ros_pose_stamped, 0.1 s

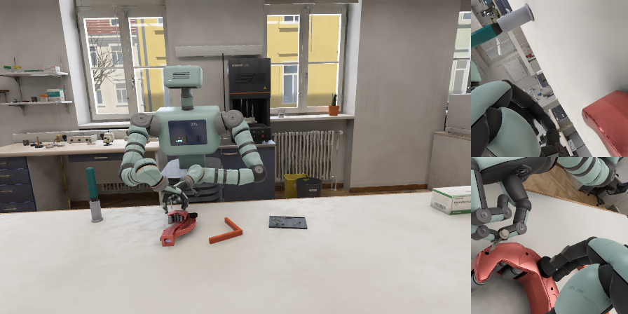R 486 -26 83, 0 0 -100, -50 87 0, 56, tips 13 5 104, 18 73 105, 3 74 105. L 426 -52 80, 92 -1 -39, 0 100 -2, 0, tips 15 -34 90, 16 -45 91, 6 -36 57. Base. Camera 1520 168 515, -97 5 -22, 6 100 -3
right_pose: {position: {x: 0.4863, y: -0.0264, z: 0.0831}, orientation: {x: 0.259, y: -0.966, z: 0.002, w: 0.002}}
right_gripper: {position: 0.0560}
right_thumb: {thumb_x: 0.0127, thumb_y: 0.0049, thumb_z: 0.1044}
right_index: {index_x: 0.0176, index_y: 0.0731, index_z: 0.1053}
right_middle: {middle_x: 0.0029, middle_y: 0.0739, middle_z: 0.1053}
left_pose: {position: {x: 0.4259, y: -0.0517, z: 0.0798}, orientation: {x: -0.005, y: 0.833, z: -0.010, w: 0.553}}
left_gripper: {position: 0.0000}
left_thumb: {thumb_x: 0.0148, thumb_y: -0.0339, thumb_z: 0.0900}
left_index: {index_x: 0.0157, index_y: -0.0453, index_z: 0.0915}
left_middle: {middle_x: 0.0055, middle_y: -0.0364, middle_z: 0.0571}
base: {forward: 0.0000, left: 0.0000, turn_left: 0.000}

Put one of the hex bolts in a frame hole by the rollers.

right_gripper: {position: 0.0556}
right_thumb: {thumb_x: 0.0129, thumb_y: 0.0056, thumb_z: 0.1043}
right_index: {index_x: 0.0176, index_y: 0.0728, index_z: 0.1053}
left_pose: {position: {x: 0.4251, y: -0.0516, z: 0.0725}, orientation: {x: -0.005, y: 0.833, z: -0.009, w: 0.553}}
left_thumb: {thumb_x: 0.0149, thumb_y: -0.0355, thumb_z: 0.0892}
left_index: {index_x: 0.0158, index_y: -0.0442, index_z: 0.0911}
left_middle: {middle_x: 0.0055, middle_y: -0.0364, middle_z: 0.0573}
